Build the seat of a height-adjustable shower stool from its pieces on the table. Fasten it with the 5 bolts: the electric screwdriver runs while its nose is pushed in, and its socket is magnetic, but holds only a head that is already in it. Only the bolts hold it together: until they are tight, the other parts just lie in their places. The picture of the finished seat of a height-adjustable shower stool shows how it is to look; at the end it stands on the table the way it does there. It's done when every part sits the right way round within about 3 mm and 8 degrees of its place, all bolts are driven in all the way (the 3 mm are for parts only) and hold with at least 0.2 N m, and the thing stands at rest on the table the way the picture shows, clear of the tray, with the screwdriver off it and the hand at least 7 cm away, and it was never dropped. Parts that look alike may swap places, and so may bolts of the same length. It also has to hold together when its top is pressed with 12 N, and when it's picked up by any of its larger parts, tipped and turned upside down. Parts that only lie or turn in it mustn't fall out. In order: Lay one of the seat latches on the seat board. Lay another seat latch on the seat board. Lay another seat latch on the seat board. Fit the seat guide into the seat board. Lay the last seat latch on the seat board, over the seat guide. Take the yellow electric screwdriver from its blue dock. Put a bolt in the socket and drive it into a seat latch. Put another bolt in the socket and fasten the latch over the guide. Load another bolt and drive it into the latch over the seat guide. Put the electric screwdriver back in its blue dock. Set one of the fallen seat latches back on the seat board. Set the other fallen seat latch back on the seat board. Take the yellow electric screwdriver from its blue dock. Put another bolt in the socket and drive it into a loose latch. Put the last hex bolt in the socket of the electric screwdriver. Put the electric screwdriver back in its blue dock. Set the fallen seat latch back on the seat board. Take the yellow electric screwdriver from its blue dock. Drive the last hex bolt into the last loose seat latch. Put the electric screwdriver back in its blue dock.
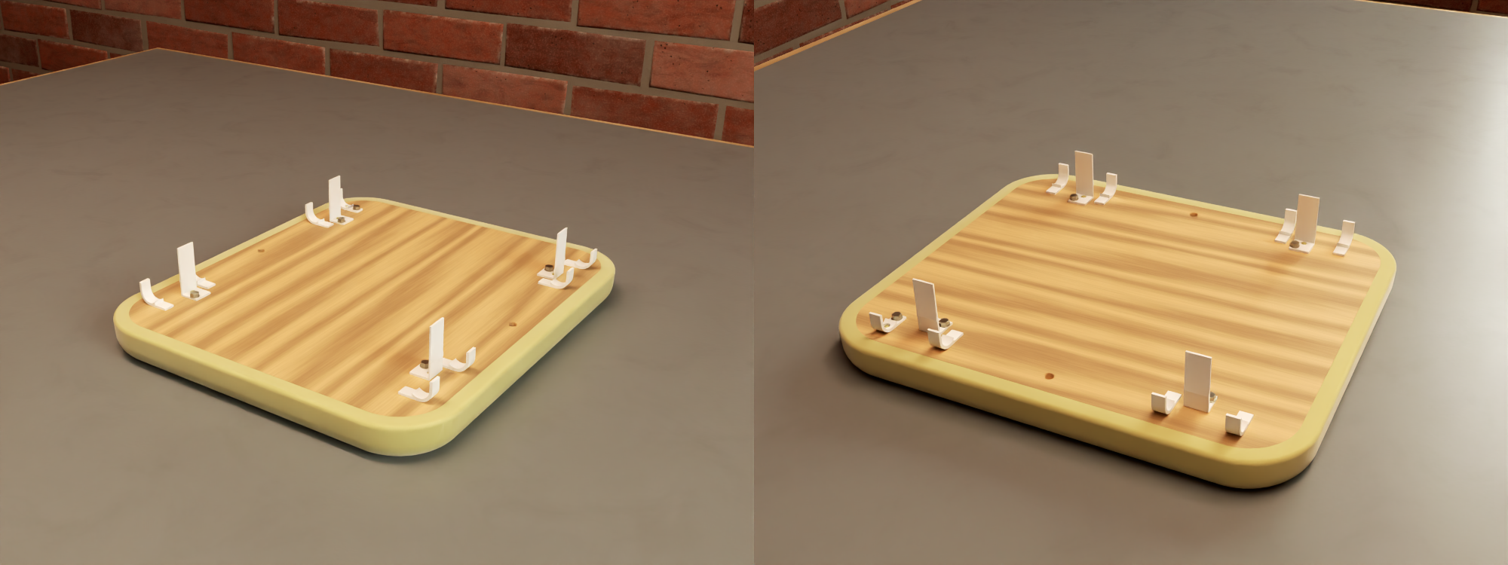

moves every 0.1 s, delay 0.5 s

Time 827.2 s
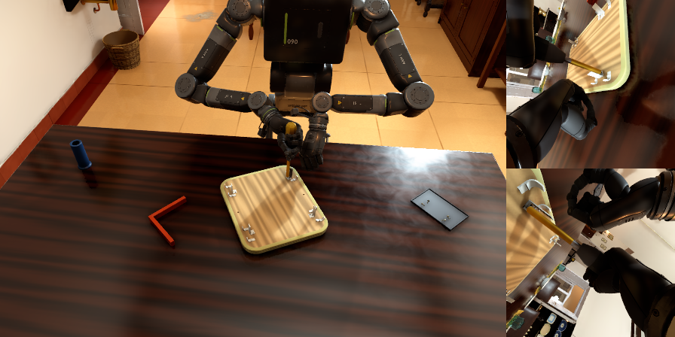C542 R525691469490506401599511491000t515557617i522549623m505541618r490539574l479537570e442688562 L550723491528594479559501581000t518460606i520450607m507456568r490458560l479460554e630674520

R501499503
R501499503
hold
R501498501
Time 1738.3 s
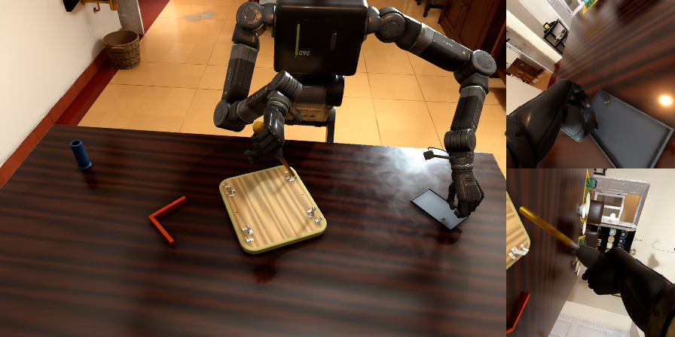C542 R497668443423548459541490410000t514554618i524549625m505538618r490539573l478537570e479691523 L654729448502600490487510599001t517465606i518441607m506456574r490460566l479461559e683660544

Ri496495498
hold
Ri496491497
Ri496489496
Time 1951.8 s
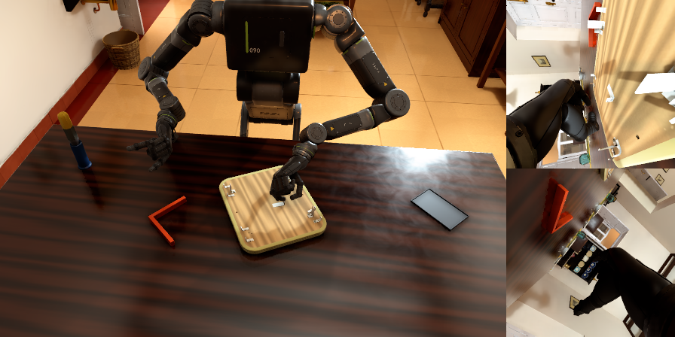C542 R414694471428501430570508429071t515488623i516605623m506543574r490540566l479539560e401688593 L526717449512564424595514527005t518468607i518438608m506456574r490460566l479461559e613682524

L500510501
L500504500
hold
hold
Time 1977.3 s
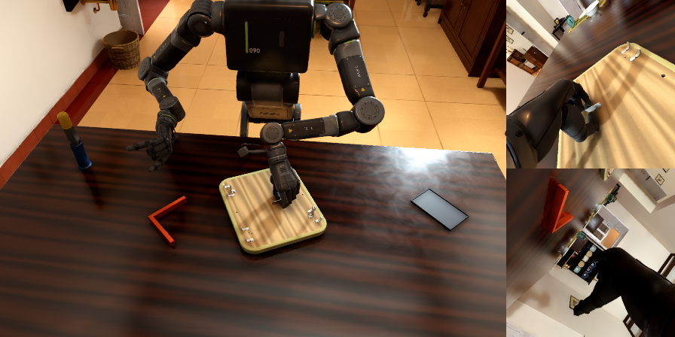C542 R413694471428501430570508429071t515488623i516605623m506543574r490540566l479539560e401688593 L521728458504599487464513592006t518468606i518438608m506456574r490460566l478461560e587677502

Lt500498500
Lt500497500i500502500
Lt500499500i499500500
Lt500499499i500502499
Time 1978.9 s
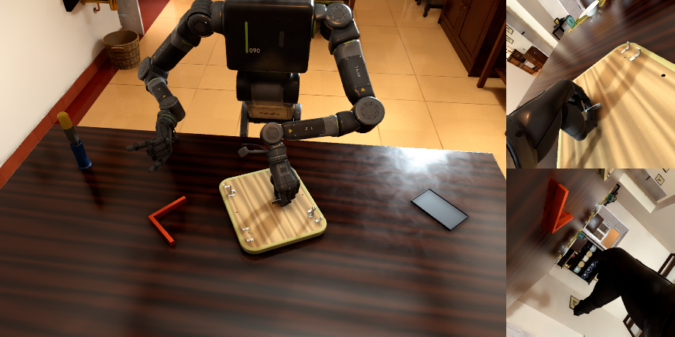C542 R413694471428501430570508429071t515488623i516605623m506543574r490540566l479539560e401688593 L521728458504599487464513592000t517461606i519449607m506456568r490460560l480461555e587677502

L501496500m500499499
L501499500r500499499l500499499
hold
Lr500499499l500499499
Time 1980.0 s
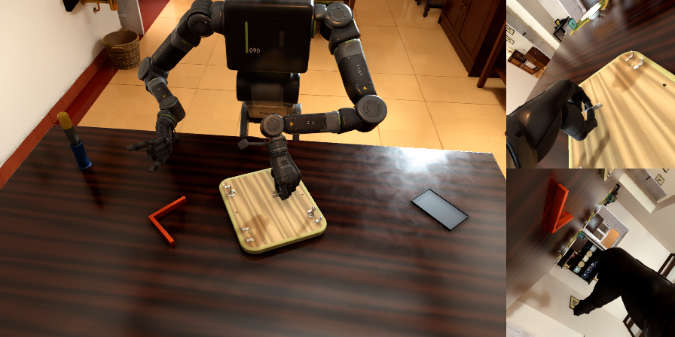C542 R413694471428501430570508429071t515488623i516605623m506543574r490540566l479539560e401688593 L521720458504599487464513592000t517462606i519449608m506455563r490457556l478458551e588674501

hold
hold
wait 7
Li501506496
hold
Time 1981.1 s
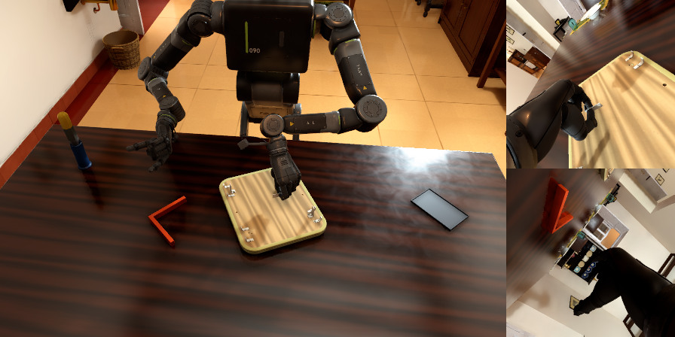C542 R413694471428501430570508429071t515488623i516605623m506543574r490540566l479539560e401688593 L521720458504599487464513592000t517462606i519449608m506455563r490457556l478458551e588674501

hold
hold
hold
hold
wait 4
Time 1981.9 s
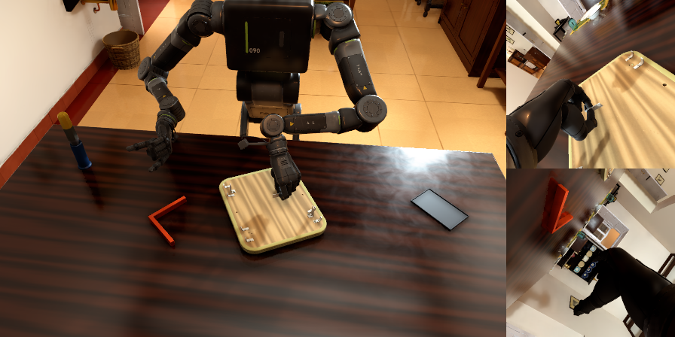C542 R413694471428501430570508429071t515488623i516605623m506543574r490540566l479539560e401688593 L521720458504599487464513592000t517462606i519449608m506455563r490457556l478458551e588674501

hold
Lt501495498
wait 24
Rt500502501i500498501
R505498500503501499500t500511501i499487502 L497500501502502501500
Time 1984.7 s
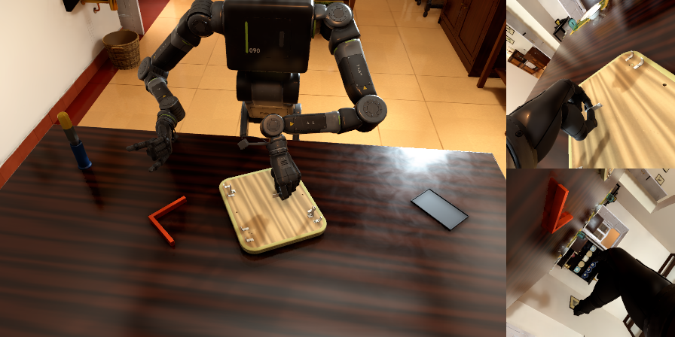C542 R413694471428501430570508429071t515488623i516605623m506543574r490540566l479539560e401688593 L521720458504599487464513592000t517462606i519449608m506455563r490457556l478458551e588674501

R511497499508502498500t500515501i499481497 L491502503505505503500
R517495498512503497500i500485495 L486504506509509505500
R521495499516503496500i500489486 L484505508511512507500e503497499
R522494499518502495500i501489486 L483503509511512508500
R522494498519500495500t500500497i501490490 L481501509511512509500
R523494498519498494500t501505493i502490496 L479499510510513511500
R522495499518496494500t501511485i501490499 L480496508509513511500
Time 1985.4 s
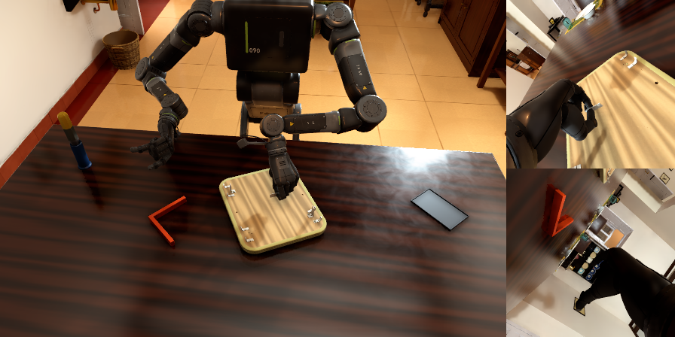C542 R416694471427507432568511428052t515499624i515588623m506543574r490540566l479539560e400687590 L518721459501600492468508594000t517462606i519449608m506455563r490457556l478458551e588674501

R521495500517494495500t500511484i501489500 L480493507508513512500
R519495500516493495500t500509489i500495500 L480490506506513513500
R518495500516492494500t501509496i501496500 L480489506505512514500
R519494500515490493500t501511499 L481486505504512515500e506497500
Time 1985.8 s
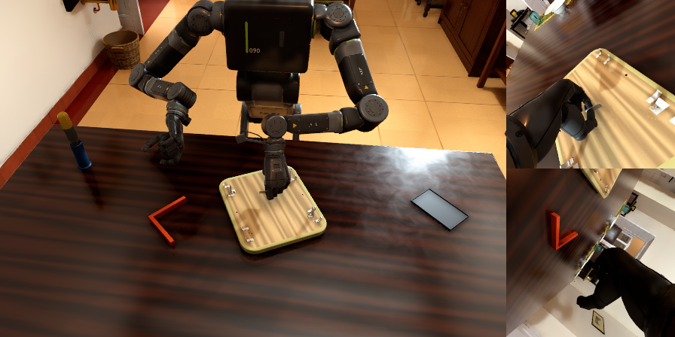C542 R425693471427529439568525431039t515505624i516574608m506543574r490540566l479539560e397686575 L510722463490599509486489598000t517462606i519449608m506455563r490457556l478458551e589674501

R519494500514489493500t501510500i500498500 L483484503503511515500
R518494500513488493500t501505500 L484482501502511516500
R517495500512487493500t500501498i500495498m500500499r500500499l500501499 L484480501501510516500
R516495501511486493500t501506496i502490495m500500497r500500497l500500497 L485477499500508517500
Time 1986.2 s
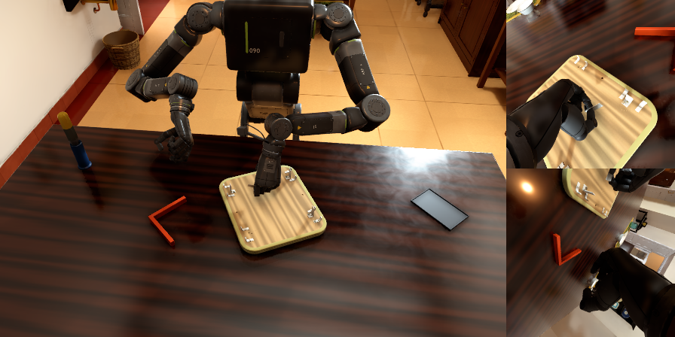C542 R433692471435549442576535445020t516518607i518564608m506543574r490540566l479539560e398684562 L500720466476594523508478597000t517462606i519449608m506455563r490457556l478458551e590674501

R515496501510486493500t501512494i503486492m500500497 L486476498499507518500
R515496500509486492500t501512496i502490495m500500497r500500497l501500497 L489476496498506517500
R515496499508485492500t500498502i498509505m500500502r500500502l500500502 L493479496498505514500
R515496499507484492500m500500502r500500502l500500502 L496483496498503511500
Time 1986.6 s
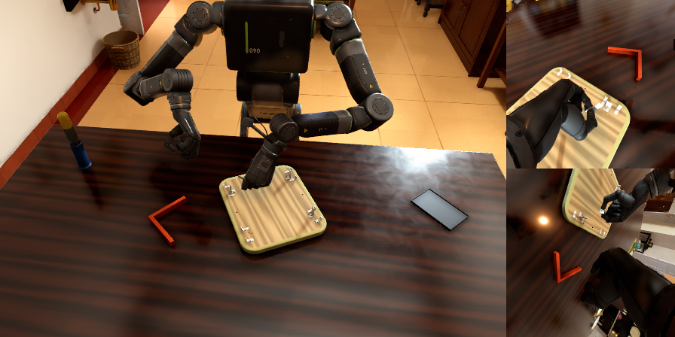C542 R441691471450566444587536466009t517529607i518562608m506543574r490540566l479539560e399681552 L492713467460586532528478593000t517462606i519449608m506455563r490457556l478458551e592673502

R515497500506484491500t499494503m500500502 L498490498498501507500
R514496500505484491500m500501502r500500501l500500501 L499495500
R513497500504485491500t500499501
R513497500503485491500t500500501
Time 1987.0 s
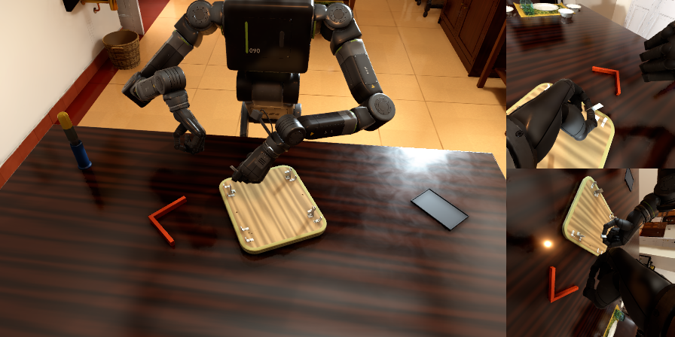C542 R448690471469579446595530490000t518538602i520551603m506543570r490540563l479539556e400679546 L486703466444575536542488590000t517462606i519449608m506455563r490457556l478458551e594674503

R513498500502484490500
R513497500502484490500
R512497500501484490500
R512497500500484490500
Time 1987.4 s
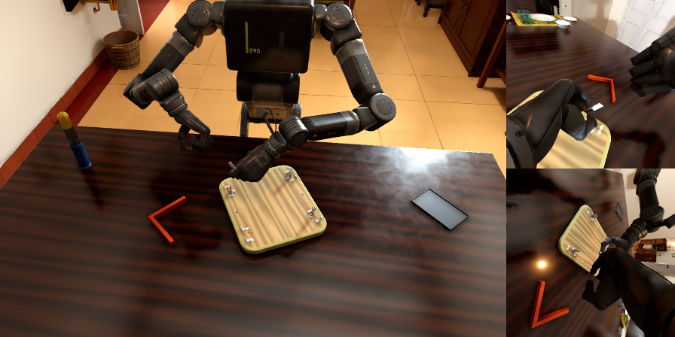C542 R455689470492585449597518515005t517532606i518561608m506543573r490540566l479539559e402678542 L485700465439571535544494589000t517462606i519449608m506455563r490457556l478458551e595675504

R512498500500485489500
R511499500499485489500
R511499500498485489500
R511498500498485489500
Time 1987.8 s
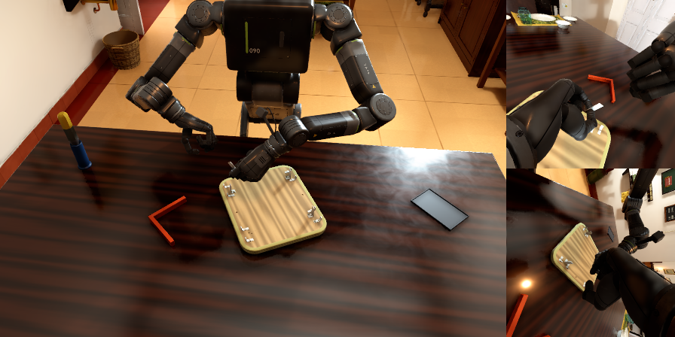C542 R461689470516587453593503537006t517532607i518562608m506544574r490540566l479539559e405679539 L485700465439571535544494589000t517462606i519449608m506455563r490457556l478458551e595675504

R512498500498486488500
R512498500498486488500
R513501499497487489500
R514504497497489491500e509498490
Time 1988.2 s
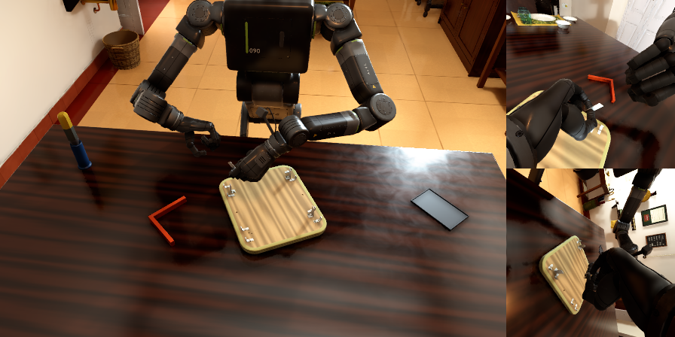C542 R467688470540582458581490557006t517532607i518562608m506544574r490540566l479539559e409680536 L485700465439571535544494589000t517462606i519449608m506455563r490457556l478458551e595675504

R515508496499493494500
R515510496500497497500
R511509498
R505504500
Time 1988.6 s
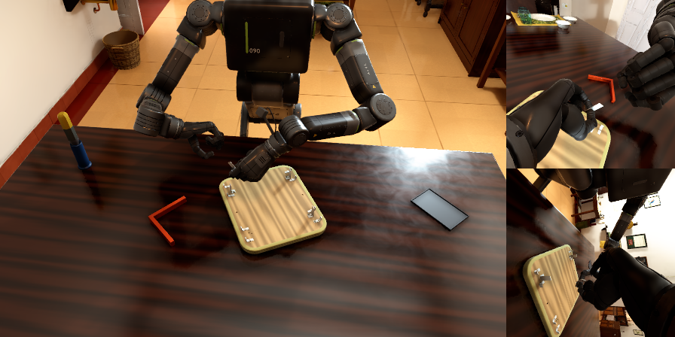C542 R473688470561572467564479574006t517532607i518562608m506544574r490540566l479539559e414682532 L485700465439571535544494589000t517462606i519449608m506455563r490457556l478458551e595675504

R501500501
hold
hold
hold
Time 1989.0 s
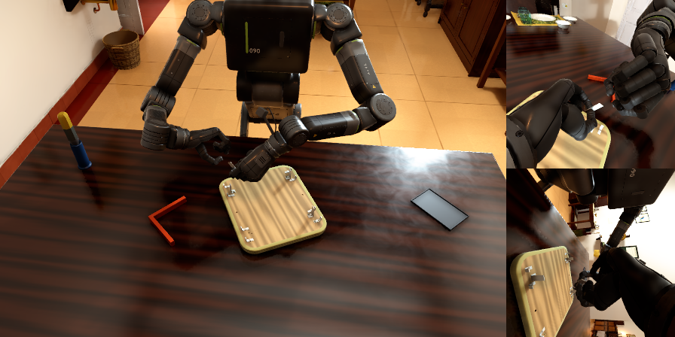C542 R479692468569566472556476579006t517532607i518562608m506544574r490540566l479539559e419682529 L485700465439571535544494589000t517462606i519449608m506455563r490457556l478458551e595675504

hold
hold
hold
hold
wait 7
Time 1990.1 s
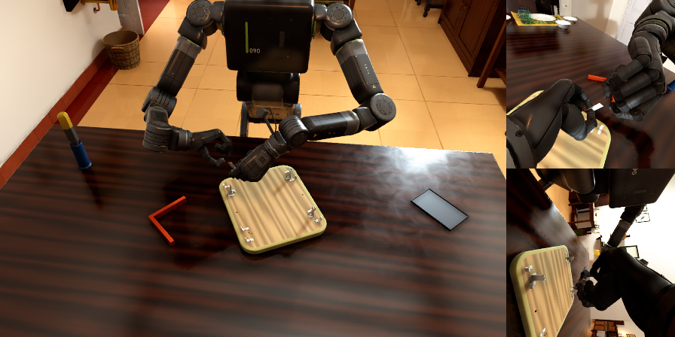C542 R480692468569566471556476579006t517532607i518562608m506544574r490540566l479539559e419682529 L485700465439571535544494589000t517462606i519449608m506455563r490457556l478458551e595675504

hold
hold
hold
hold
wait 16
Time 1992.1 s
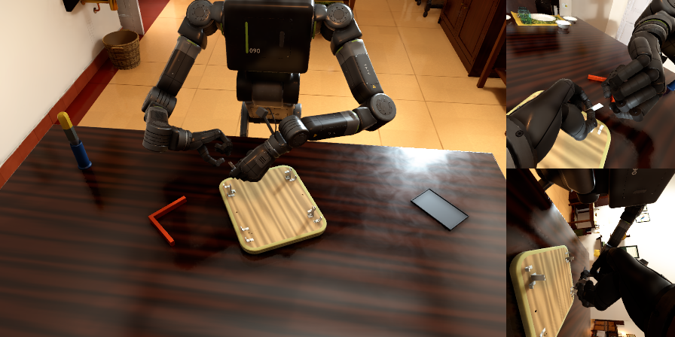C542 R480692468569566471556476579006t517532607i518562608m506544574r490540566l479539559e419682529 L485700465439571535544494589000t517462606i519449608m506455563r490457556l478458551e595675504

hold
hold
hold
hold
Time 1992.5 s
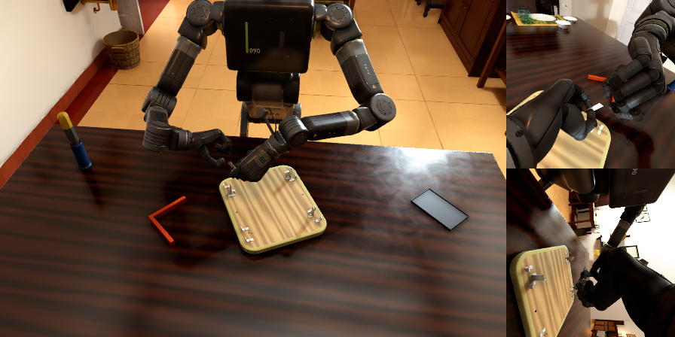C542 R480692468569566471556476579006t517532607i518562608m506544574r490540566l479539559e419682529 L485700465439571535544494589000t517462606i519449608m506455563r490457556l478458551e595675504

hold
hold
hold
hold
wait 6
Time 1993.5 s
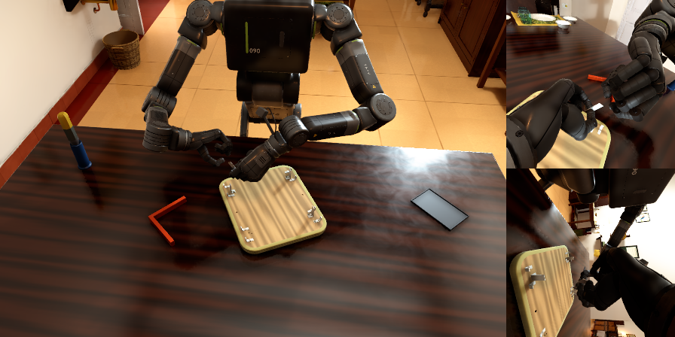C542 R480692468569566471556476579006t517532607i518562608m506544574r490540566l479539559e419682529 L485700465439571535544494589000t517462606i519449608m506455563r490457556l478458551e595675504

hold
R502500500
R506502498503499501500
R510504496504499501500
R510505496503500500500
R508506497502500500500
R506506499
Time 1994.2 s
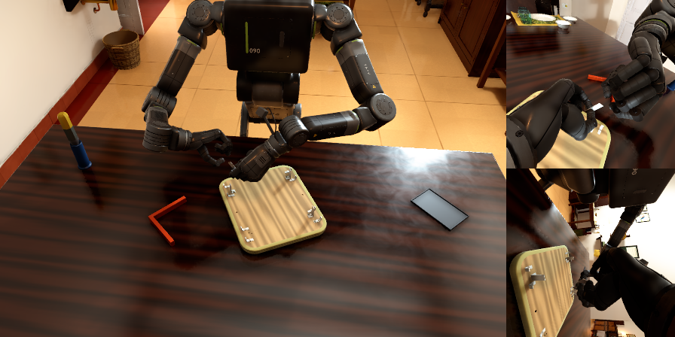C542 R480692468569566471556476579006t517532607i518562608m506544574r490540566l479539559e419682529 L485700465439571535544494589000t517462606i519449608m506455563r490457556l478458551e595675504

R505504499
R503502500
hold
hold
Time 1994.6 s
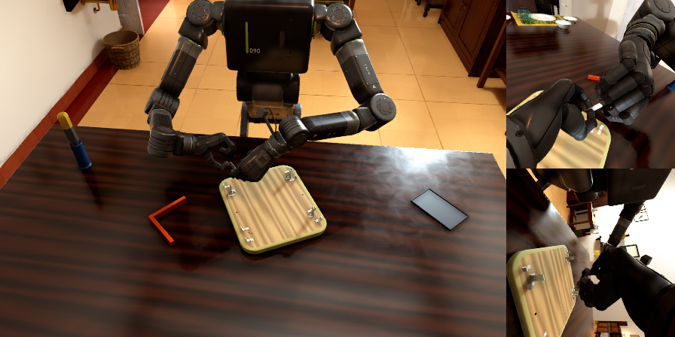C542 R483695466569568475556472578006t517532607i518562608m506544574r490540566l479539559e422682526 L485700465439571535544494589000t517462606i519449608m506455563r490457556l478458551e595675504

hold
hold
hold
R501499501t500505500i500495500
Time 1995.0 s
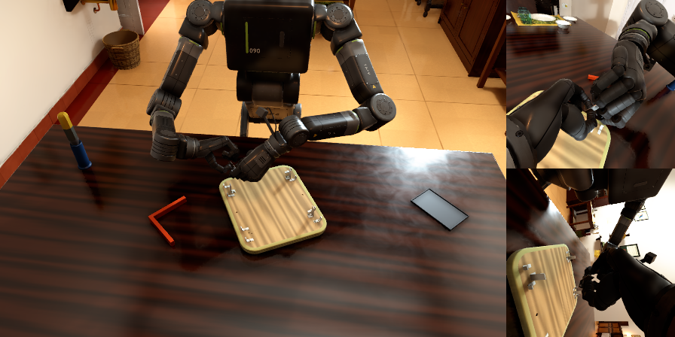C542 R485696466569568476555472578006t517532607i518562608m506544574r490540566l479539559e424682526 L485700465439571535544494589000t517462606i519449608m506455563r490457556l478458551e595675504

hold
Ri501495500
Ri501495500 Lt500495498
Rt500501500i501495500
Rt500502500i500495500
Rt500502500
Rt500500499i500499499
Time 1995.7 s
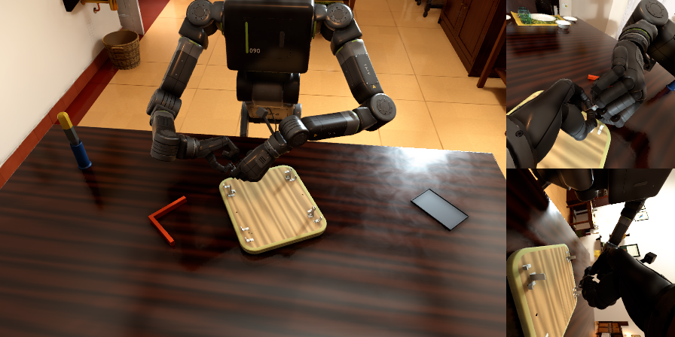C542 R485696466569568476555472578000t517536607i518558608m506544574r490540566l479539559e424682526 L485700465439571535544494589000t517462606i519449608m506455563r490457556l478458551e595675504

Rt501502498i501497498m500500499r500500499
R500499501t501504497i501495496m500500497r500500497l500501498
Rt501506497i501494496l501500497
Ri501495497m500500497r500500497l501501497
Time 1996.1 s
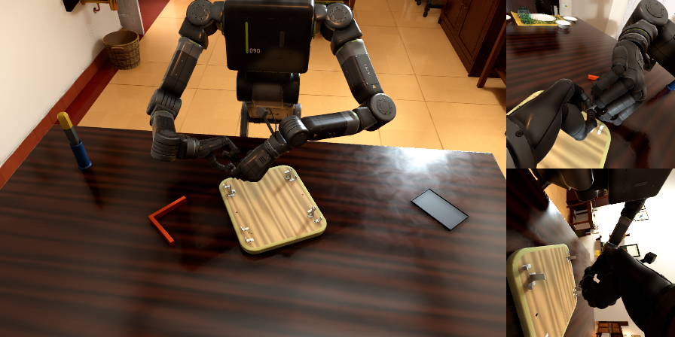C542 R485696466569568476555472578000t517538607i519553608m506544574r490540566l479539559e424682526 L485700465439571535544494589000t517462606i519449608m506455563r490457556l478458551e595675504

Rm500500497r500500497l501501498
Rm500500497l500500498
Ri501494497m500500497r500500497l500500498
Rt500506497m500500497l500500498
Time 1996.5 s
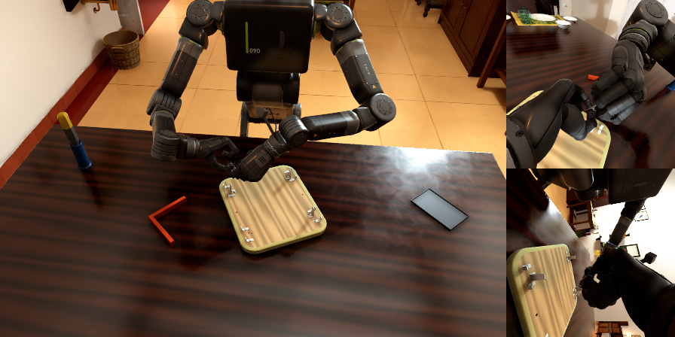C542 R485696466569568476555472578000t518538606i519551608m506544573r490540565l479539559e424682526 L485700465439571535544494589000t517462606i519449607m506455563r490457556l478458551e595675504

Rm500500497r499500497l500501498
Rm500500497r499501498l500501498
Rm500500497l500501498 Lt501497499i501504498
Rm500501498r500501499 Lt500499500i500501500
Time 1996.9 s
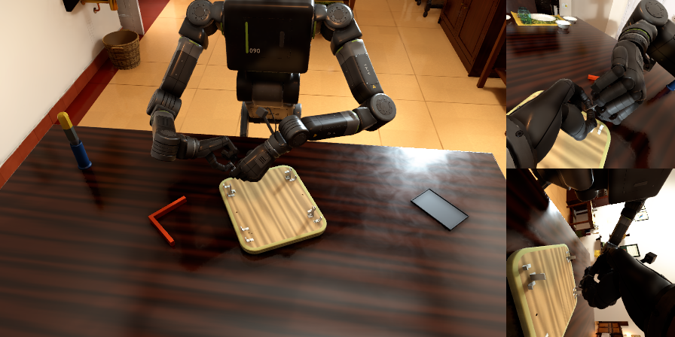C542 R485696466569568476555472578000t518539606i520551608m506544569r491540561l479540555e424682526 L485700465439571535544494589000t517462606i519449607m506455563r490457556l478458551e595675504

Rr500501499l500501499 Lt500501500i500499500
Ri501494496 Lt500502500i500498500
Rr500501499 Lt500502500i500498500
Rr500501499 Lt500503500i500498500
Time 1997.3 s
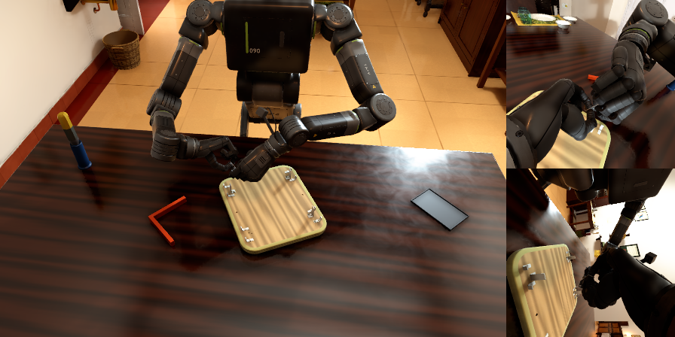C542 R485696466569568476555472578000t517539606i520551608m506544565r490540558l479541553e424682526 L485700465439571535544494589000t517462606i519449607m506455563r490457556l478458551e595675504

Rr500502499 Lt500507500i499491500m500501503r500502502l500501502
Lt500511501i498487499m500501506r500503504l500501503
Lt500508501i498489500m500500506r500502507l501502506
Lt500502500m500500506l500501504
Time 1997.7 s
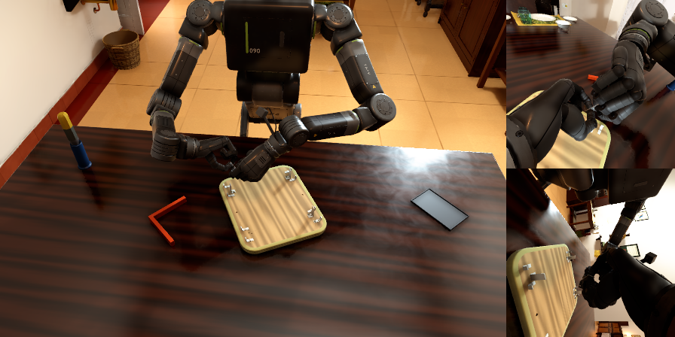C542 R485696466569568476555472578000t517539606i520551608m506545563r490542557l478542551e424682526 L485700465439571535544494589000t517463606i519447608m506455563r490457556l478458551e595675504

Lm500500505r500500504l500500503
Lt500499499m500501504l500500502
Lr500500503l501501503
hold
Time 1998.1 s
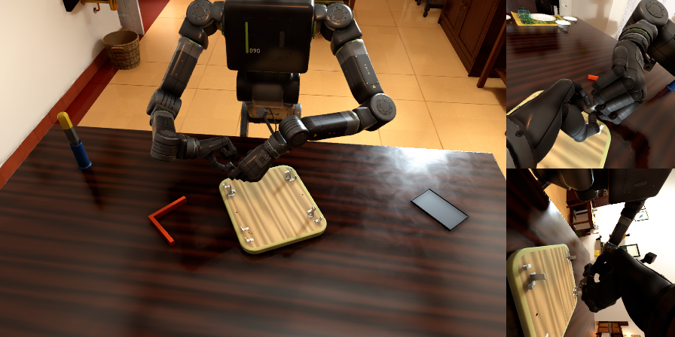C542 R485696466569568476555472578000t517539606i520551608m506545563r490543556l478542551e424682526 L485700465439571535544494589011t517472607i518437607m506456567r490459559l478459553e595675504

Lm500500501
hold
hold
Rt501506497
Rt501507496i501493495 L501498501
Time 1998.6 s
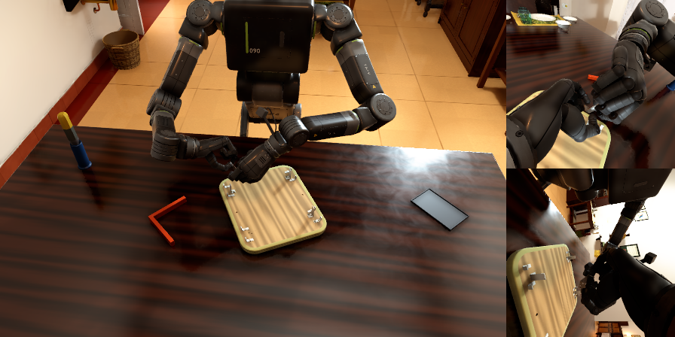C542 R485696466569568476555472578000t517539606i520551608m506545563r490543556l478542551e424682526 L485700465439571535544494589012t517472606i517433608m506457573r490460565l479461559e595675504

Rt502512494i502489492r500499501 L506495498
Rt502513493i502488491 L512492494
Rt502513493i502487491 L513492493
Rr499501499 L510493494
L505495497
Rt503514492
hold
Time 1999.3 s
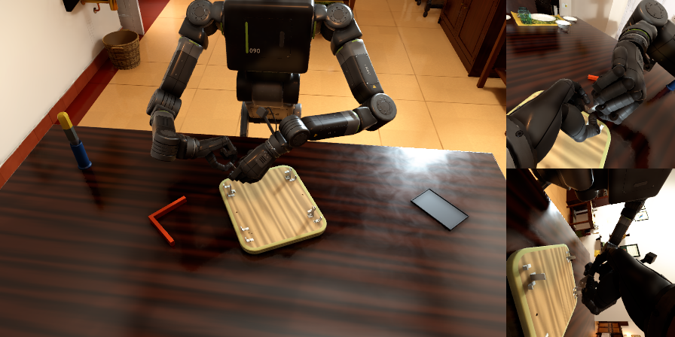C542 R485696466569568476555472578000t518539606i520551608m506545563r490543556l478542551e424682526 L486699465439571535544494589012t517473606i517433608m506457574r490460566l479461560e595674504

hold
hold
hold
hold
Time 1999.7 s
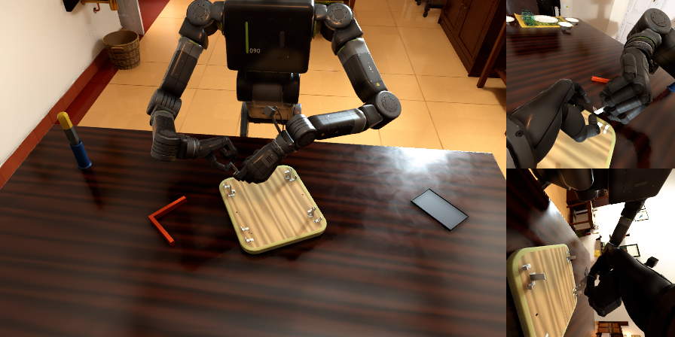C542 R485696466569568476555472578000t517539606i519551608m506545563r490543556l478542551e424682526 L490697462439571535544494589012t517473606i517433608m506457574r490460566l479461560e598673504

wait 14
Ri503487490
hold
hold
hold
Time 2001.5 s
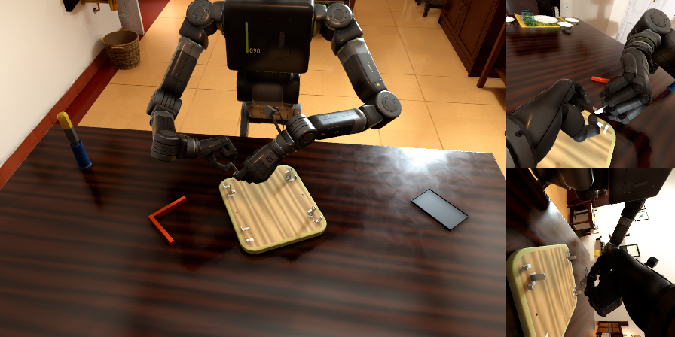C542 R485696466569568476555472578000t517539606i519551608m506545563r489543556l478542551e424682526 L490697462439571535544494589012t517473606i517433608m506457574r490460566l479461560e598673504

Rt503513492
hold
hold
hold
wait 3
